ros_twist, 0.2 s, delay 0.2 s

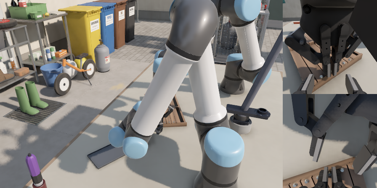R 359 134 811, 1 1 -100, 99 11 1, 6. L 371 179 811, -19 -92 -34, -98 20 0, 54. Camera 72 1046 1454, 34 -82 -47, -93 -38 -2

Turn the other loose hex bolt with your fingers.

right_twist: {linear: {x: 0.000, y: 0.000, z: 0.000}, angular: {x: 0.00, y: 0.00, z: 0.00}}
right_gripper: {position: 0.000}
left_twist: {linear: {x: 0.000, y: 0.000, z: 0.000}, angular: {x: 0.00, y: 0.00, z: 0.00}}
left_gripper: {position: 0.054}
